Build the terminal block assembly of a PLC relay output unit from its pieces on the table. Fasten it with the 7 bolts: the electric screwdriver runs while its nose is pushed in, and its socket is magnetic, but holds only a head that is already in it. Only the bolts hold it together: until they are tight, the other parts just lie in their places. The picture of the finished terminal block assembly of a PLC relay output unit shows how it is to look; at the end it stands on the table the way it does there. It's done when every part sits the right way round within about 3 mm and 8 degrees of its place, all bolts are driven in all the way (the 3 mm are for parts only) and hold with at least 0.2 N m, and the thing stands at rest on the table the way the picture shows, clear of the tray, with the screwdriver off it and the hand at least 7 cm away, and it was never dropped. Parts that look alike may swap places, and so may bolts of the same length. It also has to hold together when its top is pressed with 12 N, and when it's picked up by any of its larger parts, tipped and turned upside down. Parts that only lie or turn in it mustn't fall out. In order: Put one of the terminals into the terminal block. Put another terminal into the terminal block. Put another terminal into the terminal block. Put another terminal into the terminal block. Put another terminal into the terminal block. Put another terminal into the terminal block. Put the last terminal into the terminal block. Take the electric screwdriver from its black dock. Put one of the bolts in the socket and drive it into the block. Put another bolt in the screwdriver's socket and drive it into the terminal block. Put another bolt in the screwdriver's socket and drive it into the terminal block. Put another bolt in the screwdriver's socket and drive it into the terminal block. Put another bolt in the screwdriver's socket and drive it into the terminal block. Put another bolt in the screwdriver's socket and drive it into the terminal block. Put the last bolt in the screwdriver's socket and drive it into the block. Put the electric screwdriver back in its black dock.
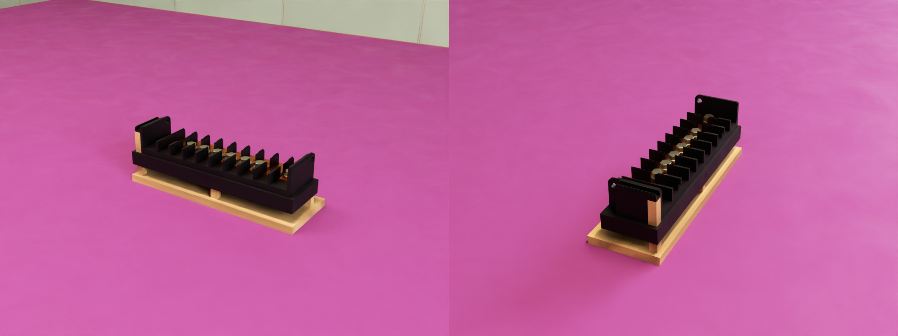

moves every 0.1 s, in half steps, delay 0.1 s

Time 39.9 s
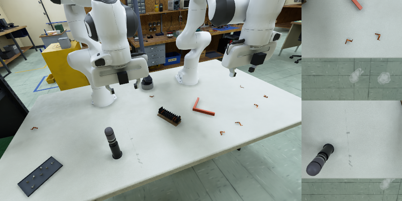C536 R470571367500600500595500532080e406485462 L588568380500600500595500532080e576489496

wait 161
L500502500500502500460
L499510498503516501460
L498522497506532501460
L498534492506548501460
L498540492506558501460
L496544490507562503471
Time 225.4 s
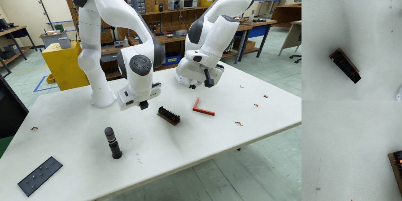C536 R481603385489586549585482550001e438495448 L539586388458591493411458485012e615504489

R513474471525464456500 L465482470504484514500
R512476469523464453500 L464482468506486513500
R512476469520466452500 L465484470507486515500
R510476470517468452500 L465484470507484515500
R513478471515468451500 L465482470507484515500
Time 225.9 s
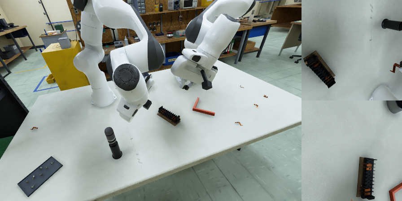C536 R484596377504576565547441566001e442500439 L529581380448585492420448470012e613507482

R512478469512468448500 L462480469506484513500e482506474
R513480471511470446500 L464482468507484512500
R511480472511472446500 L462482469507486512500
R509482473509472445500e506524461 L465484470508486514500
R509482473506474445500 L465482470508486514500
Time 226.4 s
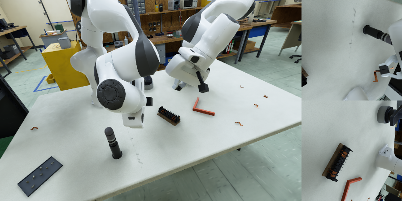C536 R487590369517563576492424565001e443505428 L519576371440579490432442455012e609510474

R511486472503476444500 L465482470507484512500
R510486470503476444500 L465482470507486512500
R511486472502478442500 L463484471508486514500
R509488473499480442500 L465484470508486514500
R509490473498480443500 L463486474507486512500
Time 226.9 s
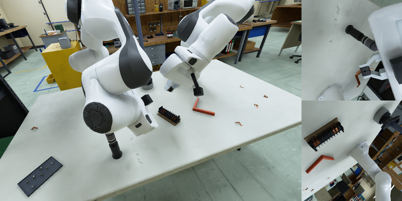C536 R490586362529549582440442555001e441512417 L510571363432572488446439442012e605514467

R511492472498480443500e499532463 L466490476508488509500
R511492472497482441500 L469498479506492506500
R510494475494484440500 L472506482503494505500
R509494473494484440500 L474512488500496504500
R510496475493484443500 L477516493
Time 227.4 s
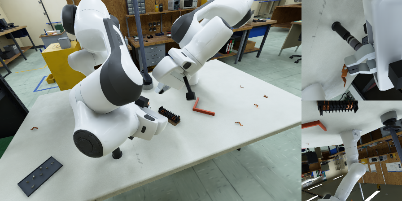C536 R493583354537534587409493541001e439520408 L501571357428568486456439434012e600517462

R508496474492486446500 L477518498
R508494479494490452500 L480516498
R505498485496492467500 L486514497
R504498491499496479500 L492508498
L497504499
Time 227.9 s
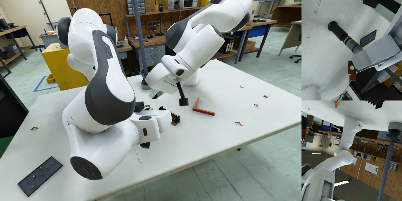C536 R494582349538525589409528531001e437527401 L496575356428568486456439434012e598519459

R499500498501500497500
R501500502500500500500
hold
hold
L500500500
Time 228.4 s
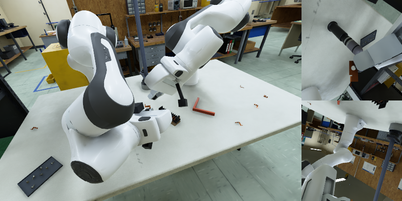C536 R494583349539523589410530532001e436527401 L496575356428568485456439434012e598519459

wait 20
L497502499
L489512497
L482518497502500499500
L483520499
L486514497
L489512497
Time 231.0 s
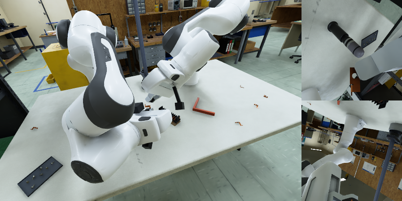C536 R494583349539523589410530532001e436527401 L493579356428568486456440434012e595521456

L491510496
L492508498
hold
L498502501
hold
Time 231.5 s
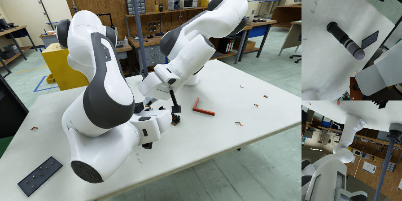C536 R494583349539523589410530532001e436527401 L491580355428568486456440434012e594522455

L500500500
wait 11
L500500500500500500488
hold
hold
hold
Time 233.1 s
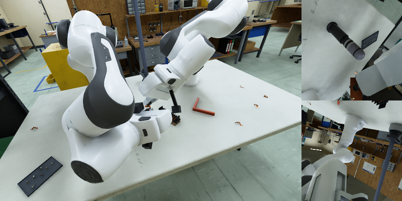C536 R494583349539523589410530532001e436527401 L491580355428568486456440433000e594522455

hold
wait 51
R499500498500500500514
R499500498500500500513
hold
hold
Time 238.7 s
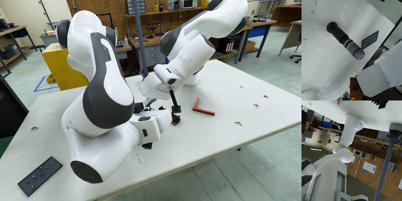C536 R494583349539523589410530532014e436527400 L491581355428568486456440434000e594522455

R500498496e506506499
R492494484
R488494477
R487496475
R488494472 L501502502502498499500
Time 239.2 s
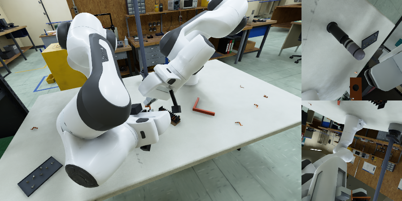C536 R492582345539524589410530532014e436531398 L491580355428568486456440433000e594522455

R479490459501502502500 L501506506505496497500
R460492447502510511500 L502512511510494494500
R436504450506522525500 L504516514514490492500
R419514456507534538500 L505518520515488491500
R412520465508540544500e484452517 L506522525517488490500
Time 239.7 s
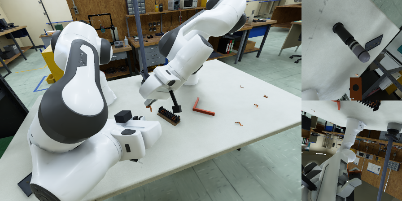C536 R479582333547528584412513545014e429533394 L492584359433573488458449425000e591519457

R412520472508542547500 L509526525519486486500
R410524473508542547500 L509526525519484486500
R410522476508542547500 L506524529519484486500
R409524481509540546500e495464522 L508526528519484486500
R409522486509540546500 L507524526518484484500
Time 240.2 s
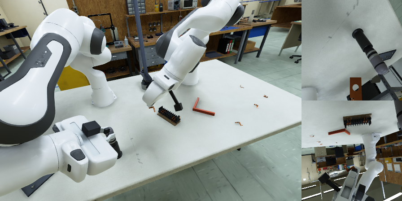C536 R458587327560543567435477573014e426522399 L494590365443582493464467413000e586513461

R408524488511542545500 L507526526518482484500
R406526492511542545500 L507524526517482485500
R403526494513542544500e502480518 L509526525517482485500
R405524498513544544500 L508526528516482483500
R403524499513544544500 L508526528516482483500
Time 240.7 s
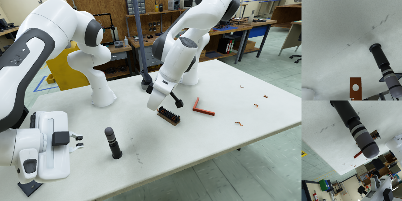C536 R432593324562562548484450585014e425515404 L496597372455589498477487404000e580508464

R403524503514544541500 L508526528514482484500
R404526508514544541500e510490513 L510528527513480483500
R401526511514544541500 L508526528513480483500
R402528516514546541500 L508524528513480483500
R399528520512546539500e516500507 L510526527513480483500
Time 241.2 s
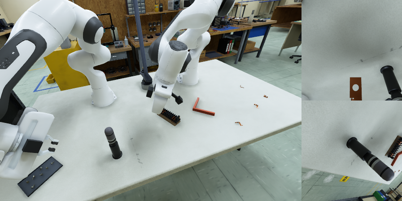C536 R403601326551580531545444570014e426512407 L498605380470595504496503400000e574506466

R401528523512546539500 L507524526512482481500
R399528527512546539500 L508526528510482482500
R400526531509546537500e522510501 L505524527510480482500
R404528535508546535500 L508526528509480480500
R406528542508546535500 L508526528507480481500
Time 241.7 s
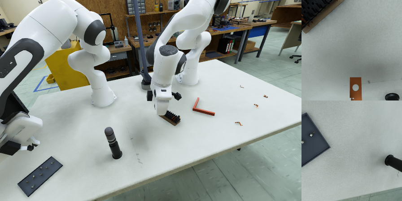C536 R379607333535591521583459539014e431514408 L500611387483598509515512402000e569505467

R408528545507546534500 L507524526507480481500
R410528548504546533500e528526492 L509524525507480481500
R413528554503544531500 L507524526507480481500
R415530557500544531500 L509526525506480480500
R416528561498544527500e518530487 L509526525506480480500
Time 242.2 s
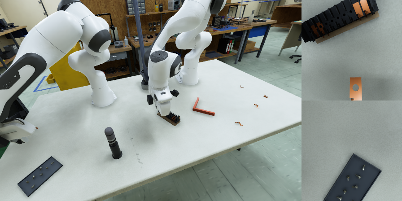C536 R354614346515598514599486497014e436520406 L502618394498599514536514408000e564505468

R419528564497542525500 L507526526505480481500
R422528567495542526500 L508524528504480479500
R422530572491544524500e507528484 L506524529504480479500
R427530576489542523500 L507524526502480480500
R431530578487542520500 L507526526502480480500
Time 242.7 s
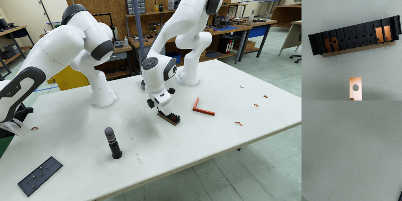C536 R333622364497600507590506457014e437527401 L504625401513597519555509417000e559507467

R438530578485542518500e486518481 L506524525502482480500
R440530582483542515500 L505526520501486483500
R445530583481540514500e469510479 L504526514502490487500
R448530586477540512500 L504526510500492493500
R455532579477536509500e456506478 L501526506500496496500
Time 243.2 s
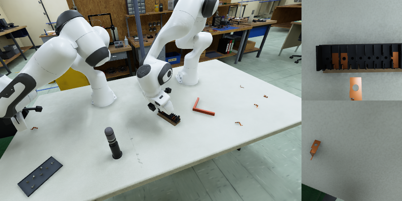C536 R317630386483598495565508424014e430529396 L506632406524594523567501426000e555509465

R461532566481530507500 L502526503
R471536544487522506500 L501524502
R481538519 L499516498
R489532502498502501500 L497512499
R496516498
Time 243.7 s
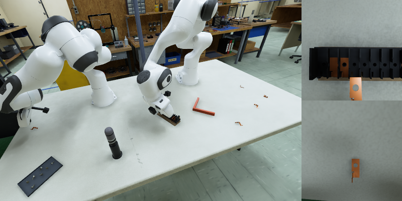C536 R308639398476596486548500412014e420534391 L506638407525594523568500427000e554512463

hold
R502500499
hold
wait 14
L501502502
L501506502
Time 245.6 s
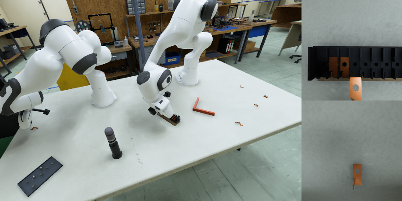C536 R308640398476596486548500412014e420534390 L506638407525594523568500427000e554512463

L503510501499500503500
L503512501
L503512501
L501512502498502501500
L501512502
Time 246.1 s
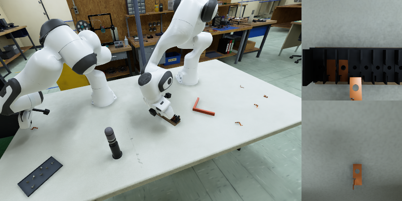C536 R308640398476596486548500412014e420534390 L507641407524595522568500427000e555513462

L501512502
L501512502502500499500
L503512501504500495500
L504510502510500489500
L504508502514500484500
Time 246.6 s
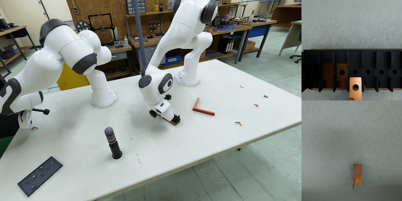C536 R308640398476596486548500412014e420534391 L507644408526594524567500426000e553516460

L505510504516500483500
L503510505517500482500
L505510504517500482500
L503508505514500484500
L503504505507500489500
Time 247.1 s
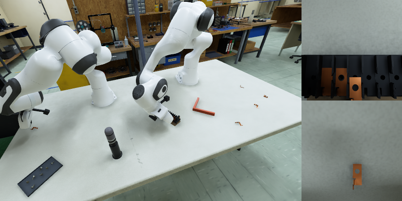C536 R308640398476596486548500412014e420534390 L508647409539584537568501426000e548524455

L502502503503500493500
hold
hold
hold
hold
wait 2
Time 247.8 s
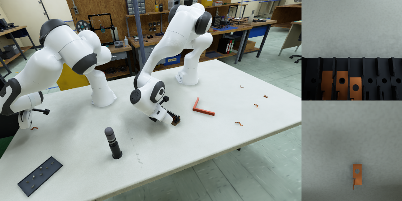C536 R308640398476596486548500412014e420534390 L509647409543581539568500427000e547525455

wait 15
L501500502
L501500502500500500514
L503500501500500500508
hold
L500500500
L496498498
L490496492499500503500
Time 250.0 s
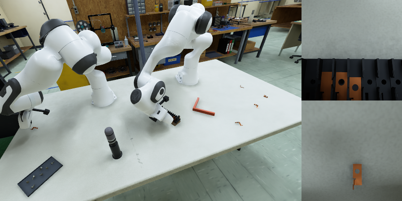C536 R308640398476596486548500412014e420534390 L509647410543581539568500427006e547525455

L488492488494500509500
L492492491480500522500
L499490494469500531500
L501490494463500539500
L500490496462500542500
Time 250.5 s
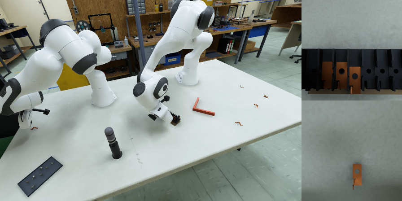C536 R308640398476596486548500412014e420534390 L507645407528592526568500426006e554515460

L501492497468500536500
L500494500476500526500
L500496500484500519500
L502496499490500514494
hold
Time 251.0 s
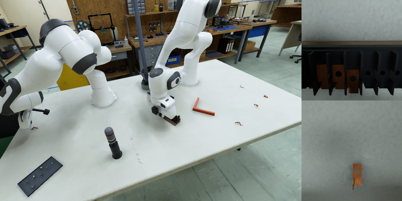C536 R308640398476596486548500412014e420534391 L507643407503600503567500426006e559509465

hold
hold
hold
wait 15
L502500503
L508502509
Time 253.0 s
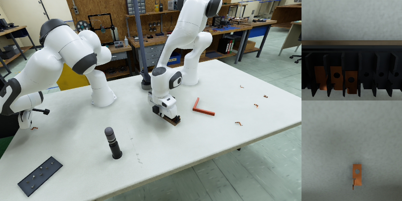C536 R308640398476596486548500412014e420534391 L507643407502600502567500426000e560508465

L510502513501500497500
L509502511
L507502507
L506502506
L504500502
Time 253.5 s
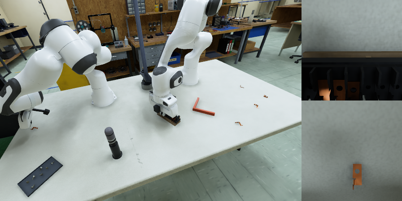C536 R308640398476596486548500412014e420534390 L509644409503600502567500426000e560507466

hold
L498496497
L490490492
L487488487
L492492491
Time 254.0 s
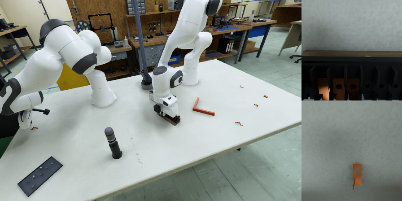C536 R308640398476596486548500412014e420534390 L508642408503600502567500426000e560507466

L497498499
hold
hold
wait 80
R498508497500502500500
R496518493500504500500
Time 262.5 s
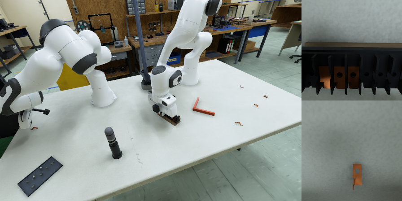C536 R308641398476596486548500412014e420534390 L508642408503600502567500426000e560507466

R494524494501504502500
R493524497501504502500
R495518496
R496512498
R497508499
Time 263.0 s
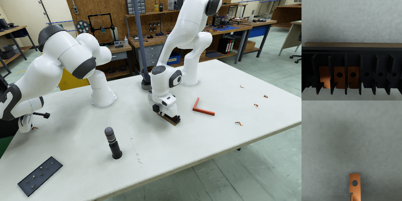C536 R307646397475596488545500411014e418539388 L508642408503600502567500426000e560507466

R498506501
R500504500
hold
R499502498
R499502498500500500486
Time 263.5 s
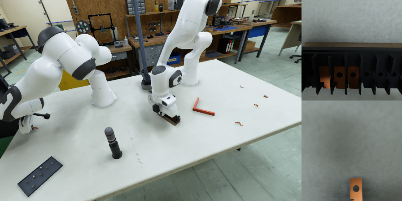C536 R306647397475596487545500411014e417539388 L508642408503600502567500426000e560507466

R500500500
hold
hold
hold
hold
